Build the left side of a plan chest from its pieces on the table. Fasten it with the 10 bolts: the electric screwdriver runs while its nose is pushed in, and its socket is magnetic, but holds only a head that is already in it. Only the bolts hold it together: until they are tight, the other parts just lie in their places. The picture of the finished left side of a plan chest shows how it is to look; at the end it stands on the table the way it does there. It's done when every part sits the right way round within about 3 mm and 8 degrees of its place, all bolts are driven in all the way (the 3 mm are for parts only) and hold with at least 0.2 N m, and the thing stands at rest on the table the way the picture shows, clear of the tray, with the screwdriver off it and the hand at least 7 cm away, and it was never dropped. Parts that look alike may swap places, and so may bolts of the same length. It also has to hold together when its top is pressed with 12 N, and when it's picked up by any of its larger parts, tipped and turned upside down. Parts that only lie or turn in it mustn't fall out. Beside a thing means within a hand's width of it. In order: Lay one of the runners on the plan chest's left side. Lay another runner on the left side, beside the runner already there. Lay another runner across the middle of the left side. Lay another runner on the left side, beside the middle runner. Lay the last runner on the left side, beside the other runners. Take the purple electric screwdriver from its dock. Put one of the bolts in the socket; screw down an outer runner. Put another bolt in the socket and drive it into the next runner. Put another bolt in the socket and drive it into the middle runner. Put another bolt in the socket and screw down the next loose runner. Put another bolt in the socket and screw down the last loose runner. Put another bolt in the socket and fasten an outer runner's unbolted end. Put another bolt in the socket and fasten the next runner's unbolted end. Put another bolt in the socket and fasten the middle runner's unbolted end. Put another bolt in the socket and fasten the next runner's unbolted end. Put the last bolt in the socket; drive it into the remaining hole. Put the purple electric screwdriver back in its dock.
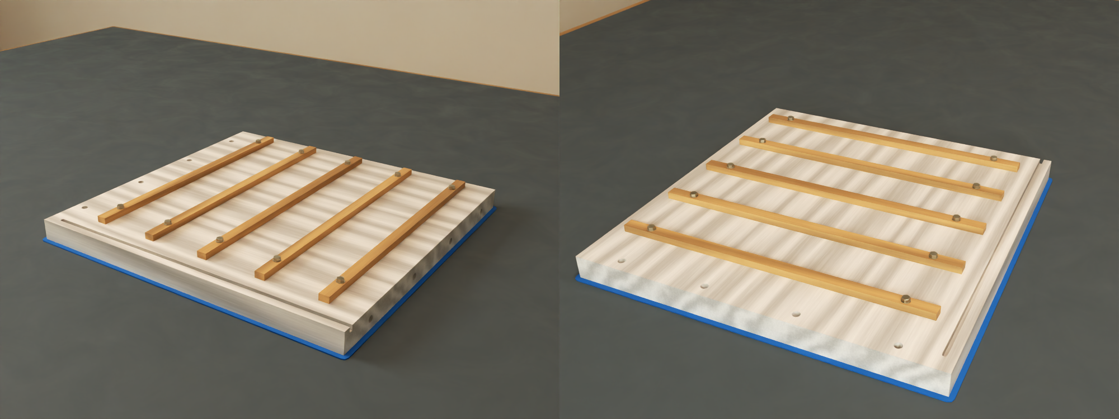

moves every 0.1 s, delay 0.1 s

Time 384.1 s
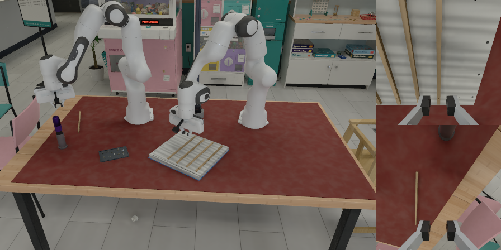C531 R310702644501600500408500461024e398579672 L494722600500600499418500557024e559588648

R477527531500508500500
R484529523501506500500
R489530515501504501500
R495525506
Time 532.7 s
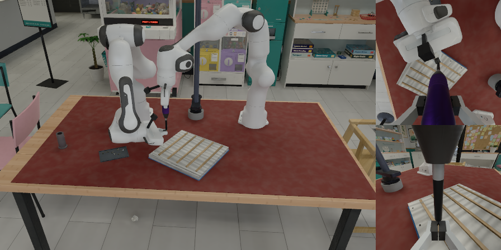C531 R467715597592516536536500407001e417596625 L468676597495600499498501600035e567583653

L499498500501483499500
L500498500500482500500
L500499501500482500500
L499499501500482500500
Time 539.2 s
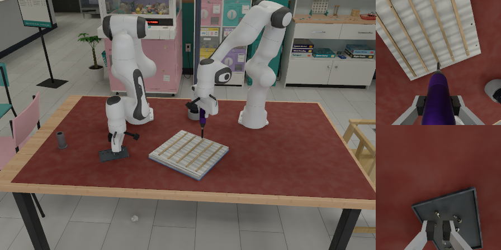C531 R405738590500600500501500400012e419589635 L516696607496600498447500585035e600577657

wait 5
R500501500 L500499499
R500504500 L500500499
R500506501 L499500499
R499507501 L499501499
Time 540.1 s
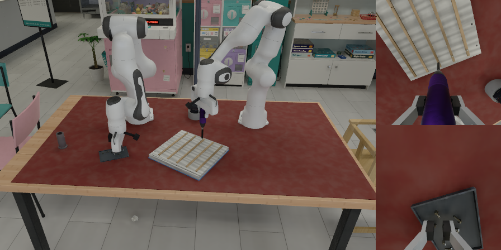C531 R405738590500600500501500400012e419589635 L516696607496600498447500585035e600577657

R499505500 L500501499
R500504500 L501503500
L500503500
hold
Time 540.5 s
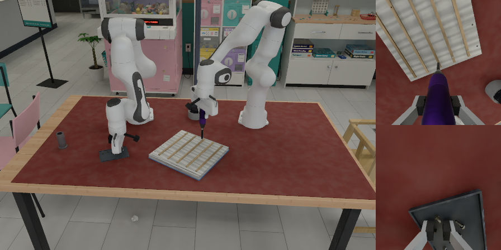C531 R405741590500600500501500400012e418591632 L516697606496600498447500585035e599577657

hold
hold
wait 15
R499501500500500500497
hold
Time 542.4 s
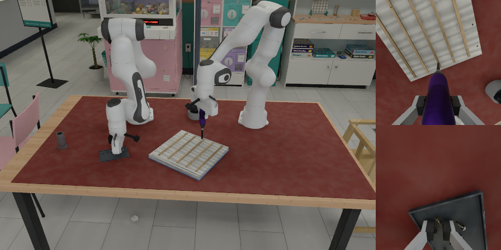C531 R405741590500600500501500400012e418591632 L516697606497600498447500585035e599577657

R500501500500500500509
R500501500500500500497
R500500500 L500499500
R500501500500500500497
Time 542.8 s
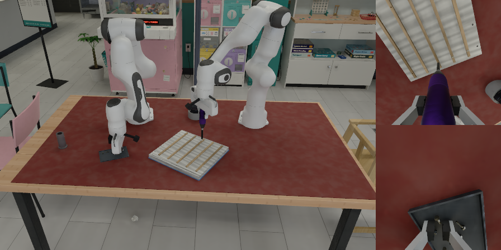C531 R405741590500600500501500400009e418591632 L516697606497600498447500585035e599577657

R500500500500500500507
hold
hold
hold
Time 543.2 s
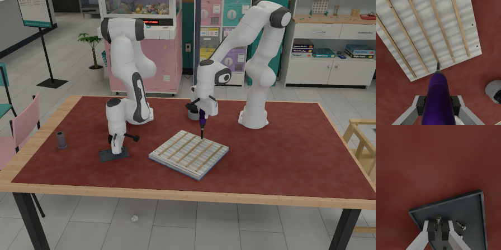C531 R405741590500600500501500400009e418591632 L516697606496600498447500585035e599577657

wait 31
R500500500500500500503
L500499500
L501498501
R500497500
R500494500 L501498501
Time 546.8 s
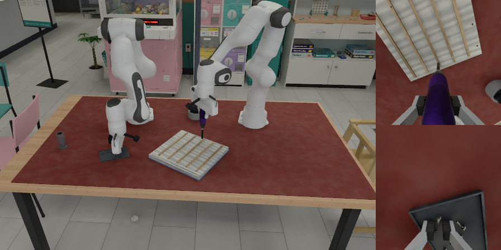C531 R405741590500600500501500400012e418591632 L516697607496600498447500585035e599577657

R500489500
R501485500 L501499501
R501486499 L500499500
R500492499 L498499499
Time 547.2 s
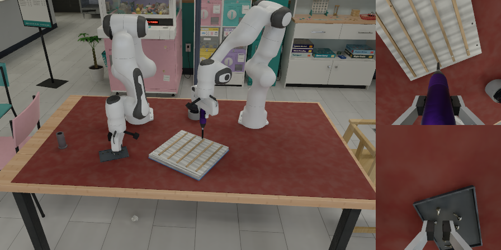C531 R405736590500600500501500400012e420588637 L516697607496600498447500585035e600577657

R499500500 L498499498
R499506499 L499500499
R500508499
R501507500 L500500500
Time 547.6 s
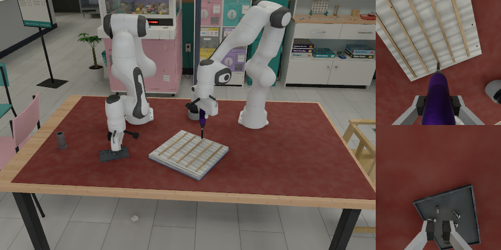C531 R405736590500600500501500400012e420587638 L516697606496600498447500585035e599577657

hold
hold
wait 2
R500501500
hold
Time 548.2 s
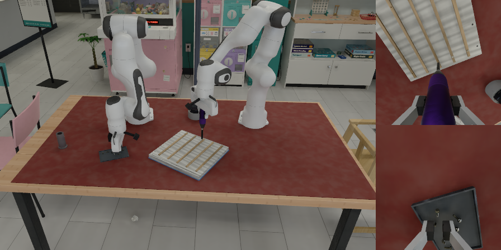C531 R405737590500600500501500400012e420588635 L516697606496600498447500585035e599577657

R500500500
hold
hold
hold
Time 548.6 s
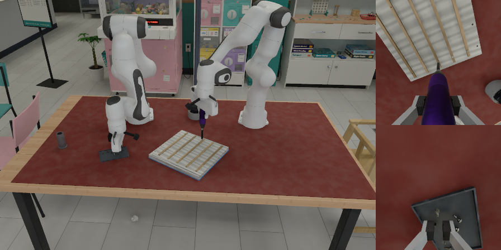C531 R405738590500600500501500400012e420589635 L516697606496600498447500585035e599577657

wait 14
R500503500500501500500 L500498500
R500505500500502500500
R500507501500502500500 L501498500
R499506500500502500500 L502499501
R500505500
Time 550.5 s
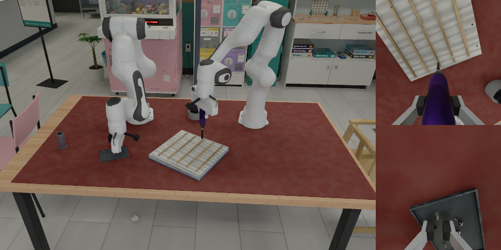C531 R405739590500600500499500400012e419590633 L516696606496600498447500585035e599577657

R500503500 L501499501
L500499500
L498499498
L498500498
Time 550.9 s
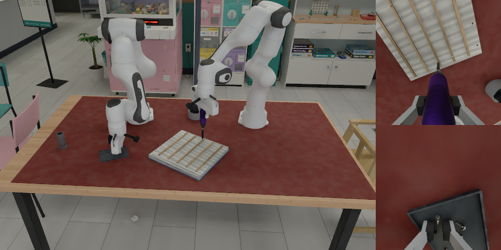C531 R405741590500600500498500400012e419591632 L516696607496600498447500585035e600577657

L498500500
L499500501
hold
hold
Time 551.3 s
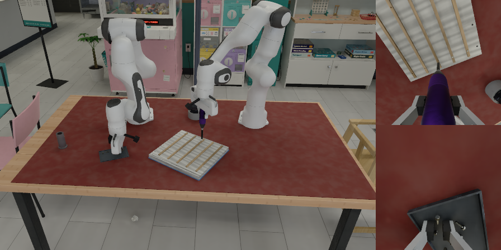C531 R405741590500600500498500400012e419591632 L515697606496600498447500585035e599577657

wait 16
R500500500500500500497
R500500500500500500509
hold
R500500500500500500497
hold
hold
R500500500500500500497
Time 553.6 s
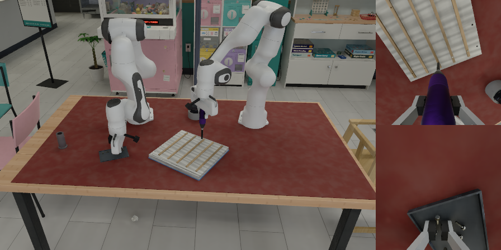C531 R405741590500600500498500400006e419591632 L516697606496600498447500585035e599577657

hold
hold
hold
hold
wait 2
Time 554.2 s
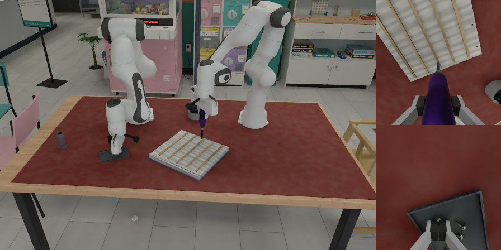C531 R405741590500600500498500400002e419591632 L516697606496600498447500585035e599577657

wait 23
R500499500
R500495500 L500498500
R501489500 L501497501
R503482499500500499500
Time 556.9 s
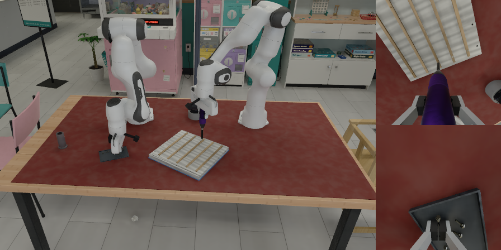C531 R405739590500600500498500400002e419590632 L516697607496600498447500585035e599577657

R509478500501499496500 L501499501
R519478501503498491500 L501499502
R529480502505496486500
R542484503507494480500 L499499500
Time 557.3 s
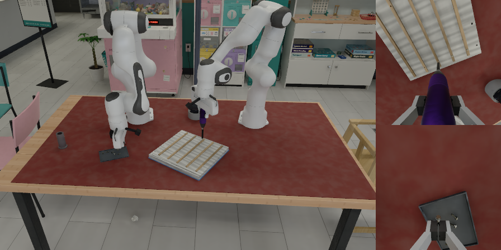C531 R411731590509600503500503400002e419585643 L516696607496600498447500585035e600577657

R552488504508493476500 L498500498
R557490504508493473500
R558490503508493471500 L500500499
R557490503507493470500
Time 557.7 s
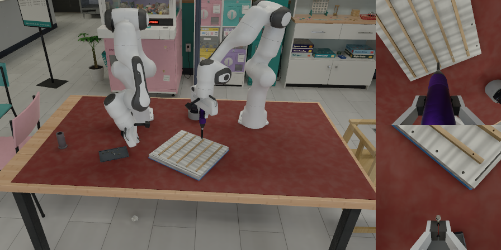C531 R433726592541590516513512402002e419582648 L516697607496600498447500585035e599577657

R557489503506494470500 L500500500
R557489503506495470500
R558489502505495470500
R558490503504496470500
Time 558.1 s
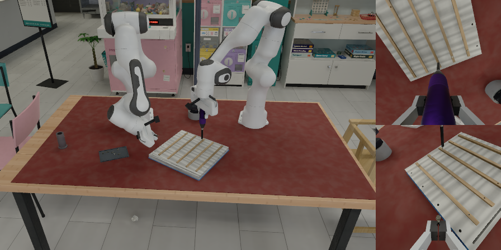C531 R457721593572564528527512404002e420585641 L516697607496600498447500585035e599577657

R555490503504497470500
R550490502504498472500
R543490501503499477500
R532492501502500483500
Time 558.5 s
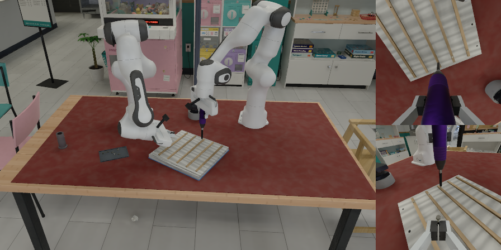C531 R479717595589530535535504407002e421593629 L516697607496600498447500585035e599577657

R521495501502500488500
hold
R503500500
R500500499500501499500
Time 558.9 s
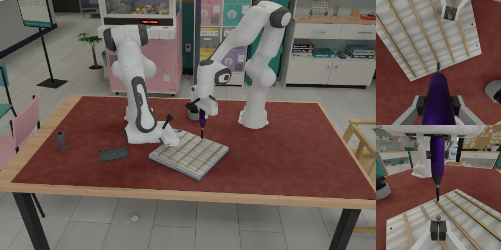C531 R487715595592517536536501407002e422597623 L516697607496600498447500585035e599577657

hold
hold
hold
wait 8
L500497500
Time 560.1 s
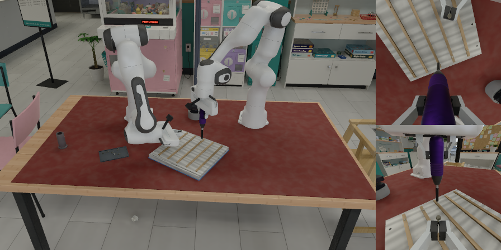C531 R487715595592516535536500407002e422598623 L516697607496600498447500585035e599577657

L500495500
L500495499
L500496499
hold
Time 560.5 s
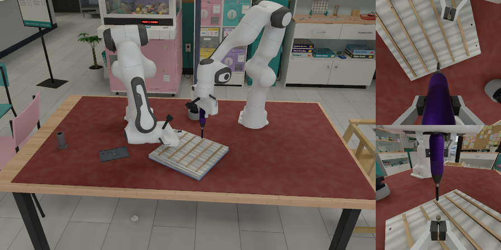C531 R487715595592516535536500407002e422598623 L516696607496600498447500585035e600577657

hold
hold
hold
hold
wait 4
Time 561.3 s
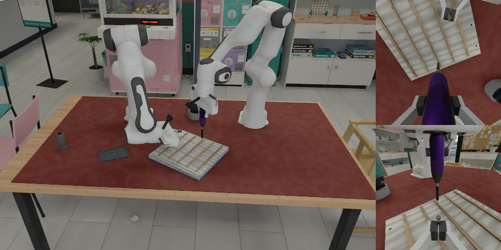C531 R487715595592516535536500407002e422598623 L516695607496600498447500585035e600577657

hold
hold
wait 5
L500500500
L500501500
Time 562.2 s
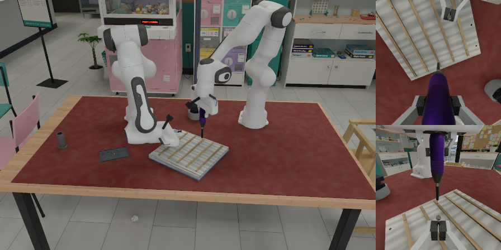C531 R487715595592516535536500407002e422598623 L516695607496600498447500585035e600577657

L500502500
L500503500
L500503500
hold
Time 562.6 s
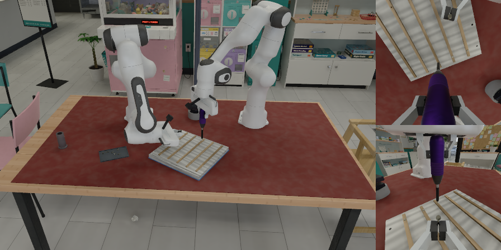C531 R487715595592516535536500407002e422598623 L516697606496600498447500585035e599577657

hold
hold
hold
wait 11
L501498500
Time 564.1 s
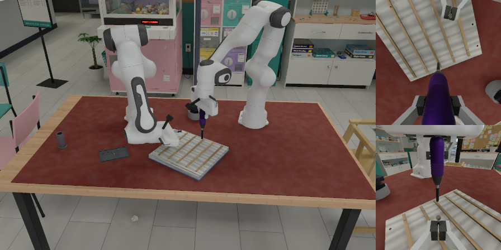C531 R487715595592516535536500407002e422598623 L516697606496600498447500585035e599577657

L501498501
L502499501
L502500501
hold
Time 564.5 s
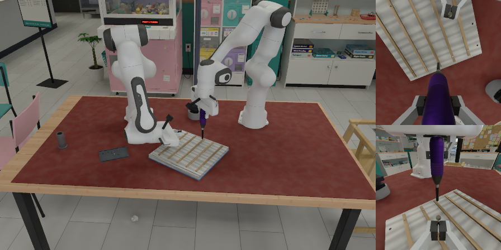C531 R487715595592516535536500407002e422598623 L516697607496600498447500585035e599577657

L498499499
hold
L498500499
hold
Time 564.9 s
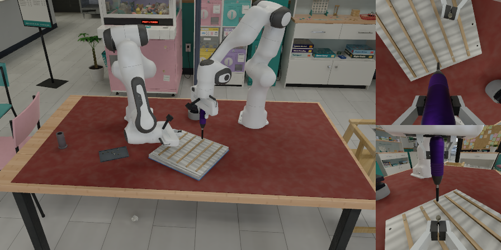C531 R487715595592516535536500407002e422598623 L516697607496600498447500585035e599577657

L500500500
hold
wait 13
L500500500
L500501500
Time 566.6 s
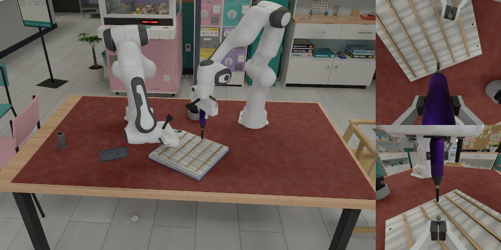C531 R487715595592516535536500407002e422598623 L516697607496600498447500585035e598577657

L500502500
L500503500
L500503500
L500503500
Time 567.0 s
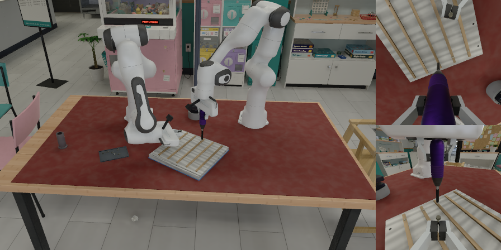C531 R487715595592516535536500407002e422598623 L516698606496600498447500585035e597577657

L500502500
L500503500
L500504500
L500505500
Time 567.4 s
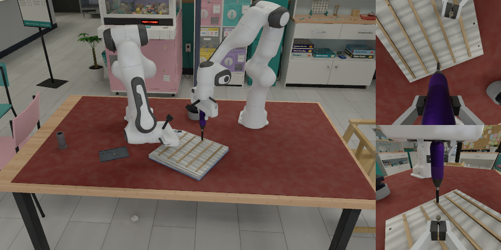C531 R487715595592516535536500407002e422598623 L516699606497600498447500585035e597577656

L500505500
hold
hold
hold
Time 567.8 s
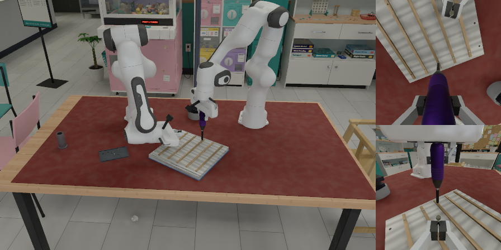C531 R487715595592516535536500407002e422598623 L516700606497600498447500585035e596577656

L501504501
hold
L500504500
L500504500
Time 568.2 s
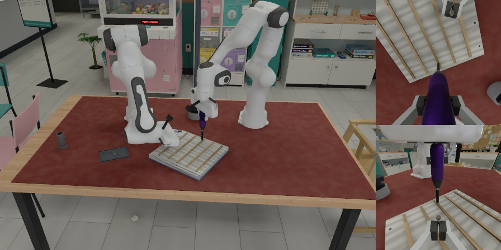C531 R487715595592516535536500407002e422598623 L516700606497600498447500585035e596577656

hold
hold
L500504501
hold
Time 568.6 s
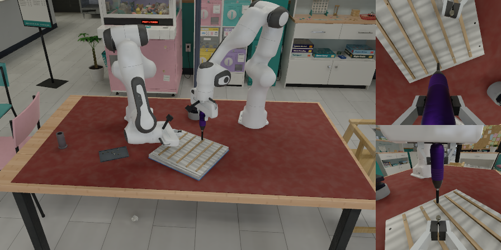C531 R487715595592516535536500407002e422598623 L516700606497600498447500585035e596577656

hold
hold
hold
L500504500
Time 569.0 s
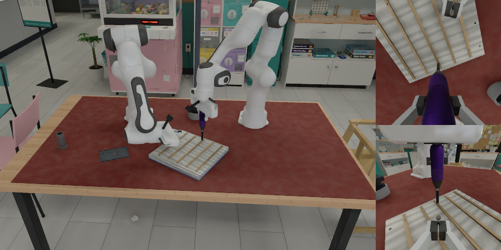C531 R487715595592516535536500407002e422598623 L516700607497600498447500585035e595577656

hold
hold
L501504501
hold
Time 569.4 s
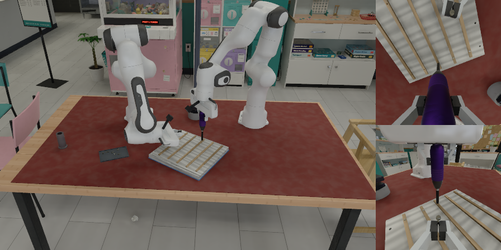C531 R487715595592516535536500407002e422598623 L516700606497600498447500585035e595577656

hold
hold
L500504500
hold
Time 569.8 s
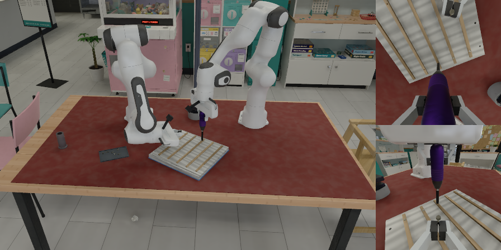C531 R487715595592516535536500407002e422598623 L516700607497600498447500585035e595577656

hold
hold
hold
hold
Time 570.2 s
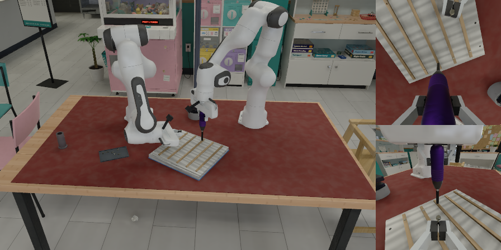C531 R487715595592516535536500407002e422598623 L516701606497600498447500585035e595577656

L501504500
hold
hold
L500504500
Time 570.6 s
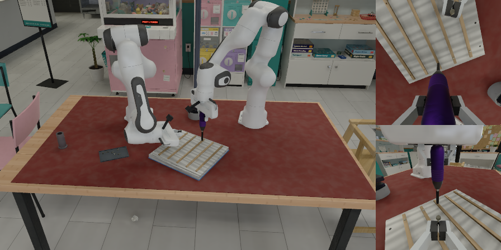C531 R487715595592516535536500407002e422598623 L516701606497600498447500585035e595577656

hold
hold
L501504500
hold
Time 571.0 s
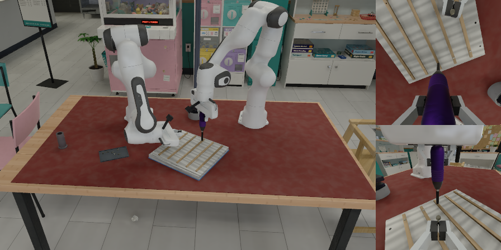C531 R487715595592516535536500407002e422598623 L516701606497600498447500585035e595577656

hold
L500504500
hold
hold
